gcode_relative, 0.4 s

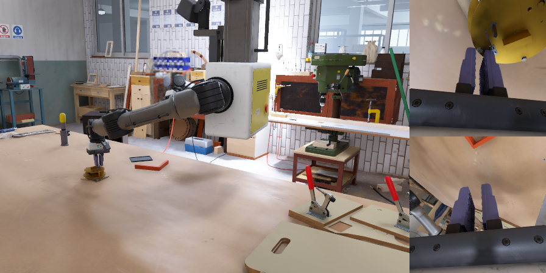R 489 -324 265, -7 60 -80, -34 -77 -54, 14. L 656 79 60, 0 0 -100, 61 79 0, 10. Base. Camera -440 1363 557, 39 -90 -22, -92 -40 1

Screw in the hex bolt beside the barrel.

T2 G91 G1 X0.2 Y0.4 Z0.2 A0.1 B0.0 C0.0 S7.6
